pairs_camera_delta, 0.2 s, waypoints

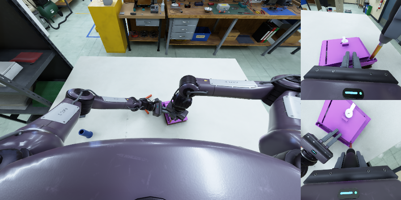R 141 108 630, -1 51 86, 80 52 -30, 34. L 136 84 747, 91 27 32, -9 87 -48, 10. Base. Head 0 60. Camera 758, 0 -50 -87

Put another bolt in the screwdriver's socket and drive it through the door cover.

R: position x=+1 y=-2 z=-2 rotation rx=+0.3 ry=+0.5 rz=-0.1 grip=-34 | L: position x=-2 y=+5 z=+7 rotation rx=-0.2 ry=-1.3 rz=+0.6 grip=+1 | head pan=+0.0 tilt=+0.1
